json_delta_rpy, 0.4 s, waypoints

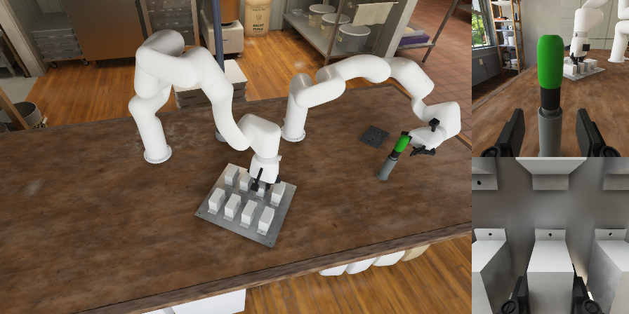R 377 75 815, 0 0 -100, -61 -79 0, 32. L 390 670 901, 25 -97 0, -97 -25 0, 55. Camera 989 -171 1624, -68 16 -71, 22 98 0

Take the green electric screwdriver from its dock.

{"right": {"position": {"x": -0.7, "y": -0.6, "z": -2.0}, "rotation": {"roll": -0.2, "pitch": 0.2, "yaw": 0.0}, "grip": 0.00}, "left": {"position": {"x": 18.1, "y": -69.5, "z": -1.2}}}
